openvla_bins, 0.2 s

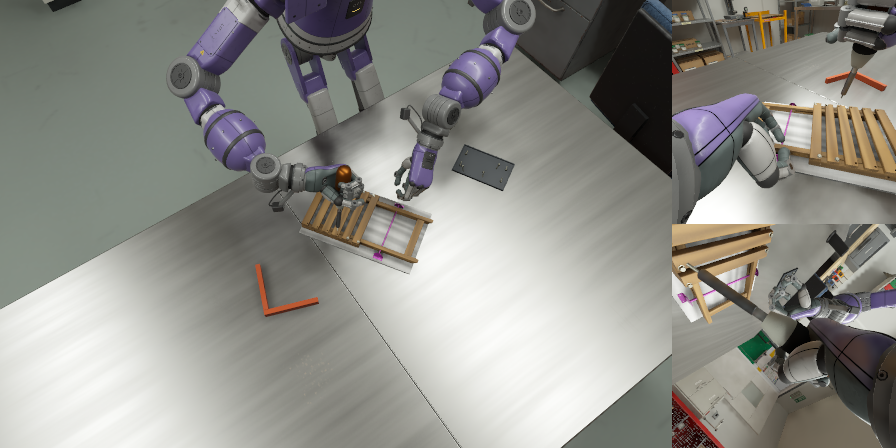R 60 -46 1022, 74 55 -37, 66 -51 55, 0, tips 35 63 103, 20 36 70, 5 35 69, -9 32 63. L 154 -87 1196, -47 45 76, -10 -88 46, 3, tips 17 -34 106, 18 -60 108, 7 -43 74, -10 -40 66. Base. Camera 1100, -3 -45 -89

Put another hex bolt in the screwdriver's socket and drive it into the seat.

128 131 135 128 128 128 0 128 128 128 128 128 128 128 128 128 128 128 128 129 131 133 131 129 108 6 128 128 128 128 128 128 128 128 128 128 128 128 128 128 128
